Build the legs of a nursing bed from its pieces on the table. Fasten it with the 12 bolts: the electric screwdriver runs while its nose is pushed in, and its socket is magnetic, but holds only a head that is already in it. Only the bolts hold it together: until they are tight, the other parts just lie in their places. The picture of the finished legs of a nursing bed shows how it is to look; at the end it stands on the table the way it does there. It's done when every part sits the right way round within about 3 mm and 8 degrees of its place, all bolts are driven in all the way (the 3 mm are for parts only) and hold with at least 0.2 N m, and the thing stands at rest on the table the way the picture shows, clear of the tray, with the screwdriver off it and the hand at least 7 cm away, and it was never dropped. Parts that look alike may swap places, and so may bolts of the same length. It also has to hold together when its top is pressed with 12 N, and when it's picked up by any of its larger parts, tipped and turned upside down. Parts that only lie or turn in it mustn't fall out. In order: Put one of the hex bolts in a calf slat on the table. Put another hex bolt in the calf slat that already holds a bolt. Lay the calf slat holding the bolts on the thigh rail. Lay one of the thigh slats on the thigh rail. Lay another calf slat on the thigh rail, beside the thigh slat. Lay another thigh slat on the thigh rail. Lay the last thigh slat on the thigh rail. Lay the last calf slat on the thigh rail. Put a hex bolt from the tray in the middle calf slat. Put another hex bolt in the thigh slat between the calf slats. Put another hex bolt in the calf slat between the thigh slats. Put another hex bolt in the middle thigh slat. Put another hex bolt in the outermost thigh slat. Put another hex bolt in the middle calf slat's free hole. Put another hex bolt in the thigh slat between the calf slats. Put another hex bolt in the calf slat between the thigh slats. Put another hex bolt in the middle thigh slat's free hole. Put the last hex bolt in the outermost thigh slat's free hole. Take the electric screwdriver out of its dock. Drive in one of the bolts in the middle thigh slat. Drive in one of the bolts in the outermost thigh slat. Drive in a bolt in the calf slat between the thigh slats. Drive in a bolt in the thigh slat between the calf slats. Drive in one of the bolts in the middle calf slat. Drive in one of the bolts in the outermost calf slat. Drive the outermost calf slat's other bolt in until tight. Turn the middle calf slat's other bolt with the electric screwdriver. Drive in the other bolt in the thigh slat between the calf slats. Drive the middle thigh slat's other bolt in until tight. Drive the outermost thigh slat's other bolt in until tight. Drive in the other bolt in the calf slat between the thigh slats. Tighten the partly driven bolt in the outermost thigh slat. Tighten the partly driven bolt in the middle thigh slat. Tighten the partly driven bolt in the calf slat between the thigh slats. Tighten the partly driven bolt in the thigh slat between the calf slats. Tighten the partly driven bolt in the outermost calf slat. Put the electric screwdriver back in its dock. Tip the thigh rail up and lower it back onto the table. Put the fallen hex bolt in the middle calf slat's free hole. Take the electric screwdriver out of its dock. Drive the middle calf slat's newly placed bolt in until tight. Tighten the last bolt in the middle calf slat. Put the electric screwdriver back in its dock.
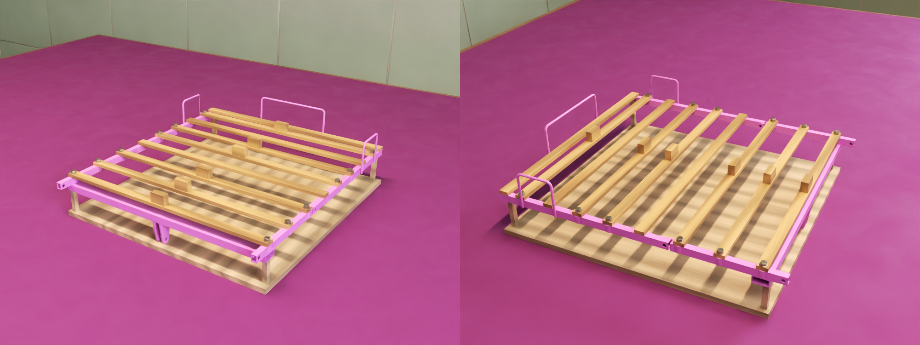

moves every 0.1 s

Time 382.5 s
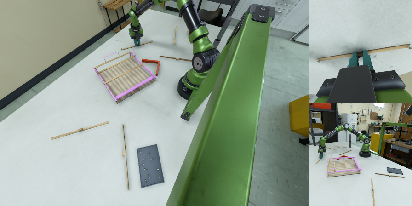C561 R465630458492598519409501459017e525537406

hold
hold
hold
hold
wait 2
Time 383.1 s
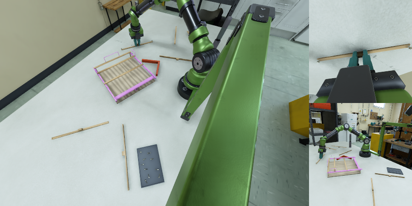C561 R465630458492598519409500459017e525537406

hold
hold
hold
hold
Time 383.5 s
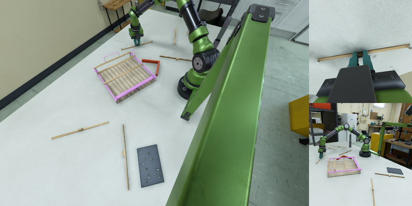C561 R465630458492598519409500459017e525537406

hold
hold
hold
hold
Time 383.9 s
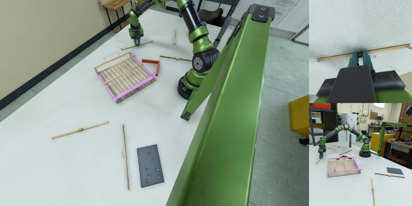C561 R465630458492598519409500459017e525537406

hold
R500498500
R499492499
R496484495
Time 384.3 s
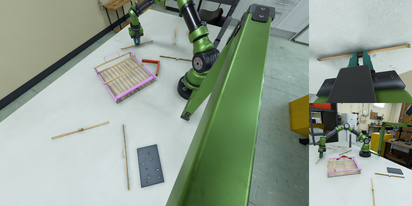C561 R465627458492598519409500459017e525537406

R489477488500499500500
R482474480500498500500
R475473472500496500500
R472473466500495500500
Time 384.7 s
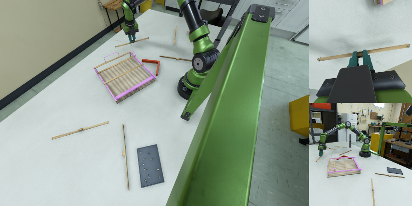C561 R458618450491598519410500456017e524531401

R471474461500495500500
R472478459499496500500
R474481458499496500500
R475483457500495500500
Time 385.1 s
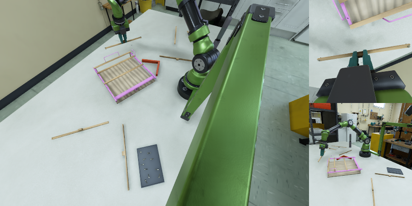C561 R445607431490598518414500450017e519526393

R476484455500495500500
R477485454500495500500
R480487455500495500500
R482492456500495500500
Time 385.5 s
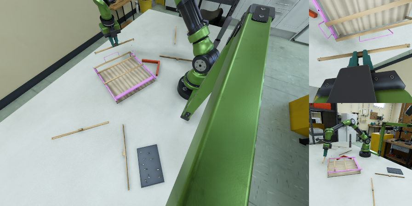C561 R436601411488598518418500443017e515523384

R484499457500496500500
R488507463499496500500
R494516476
R498522488
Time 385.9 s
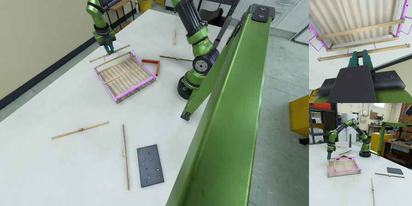C561 R432605398488598516420500440017e512523380

R500524495e495507505
R501522497
R502516498
R501509499
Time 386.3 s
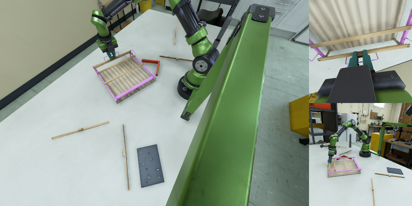C561 R432613397487598516420500440017e510525381

hold
hold
R500500500
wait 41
R501500499501499500500
hold
